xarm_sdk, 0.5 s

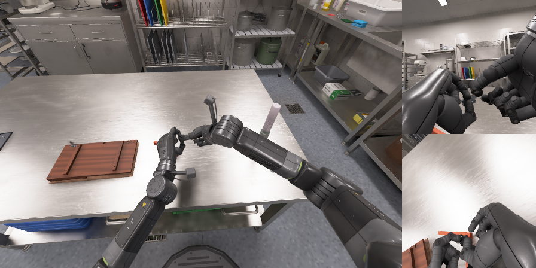R 516 26 123, 13 85 -50, 72 -43 -54, 4, tips 18 33 106, 18 61 108, 7 43 74, -10 40 66, -21 39 60. L 524 41 114, 78 -41 -48, -62 -36 -70, 0, tips 17 -39 106, 19 -57 108, 7 -44 65, -10 -42 58, -22 -41 53. Base. Camera 101 -6 601, 67 -4 -74, -6 -100 0
right.set_servo_cartesian([516.1, 25.6, 123.2, -132.8, -42.3, 22.9])
right.set_gripper_position(35)
right.move_thumb(17.5, 33.1, 106.1)
right.move_index(17.9, 61.0, 108.1)
right.move_middle(6.5, 43.3, 74.3)
right.move_ring(-10.0, 39.9, 66.3)
right.move_little(-21.1, 38.9, 59.6)
left.set_servo_cartesian([524.5, 40.9, 113.7, -124.5, -32.4, -97.5])
left.set_gripper_position(0)
left.move_thumb(17.4, -38.8, 106.2)
left.move_index(18.7, -57.1, 108.1)
left.move_middle(6.6, -43.9, 65.3)
left.move_ring(-10.4, -41.9, 58.2)
left.move_little(-21.5, -41.1, 53.0)
base.move(0.0, 0.0, 0.0)

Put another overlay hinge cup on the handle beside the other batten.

right.set_servo_cartesian([518.0, 36.5, 117.4, -132.1, -41.9, 22.6])
right.set_gripper_position(39)
right.move_thumb(17.6, 32.7, 106.9)
right.move_index(17.6, 61.0, 108.1)
right.move_middle(6.4, 43.4, 73.8)
right.move_ring(-10.0, 39.9, 66.4)
right.move_little(-20.8, 38.9, 58.9)
left.set_servo_cartesian([524.0, 41.6, 113.8, -124.5, -32.4, -97.5])
left.set_gripper_position(1)
left.move_thumb(17.8, -41.3, 104.7)
left.move_index(19.3, -54.0, 106.4)
left.move_middle(6.6, -44.0, 66.1)
left.move_ring(-10.5, -42.1, 58.0)
left.move_little(-21.2, -40.4, 53.2)
base.move(0.0, 0.1, 0.0)
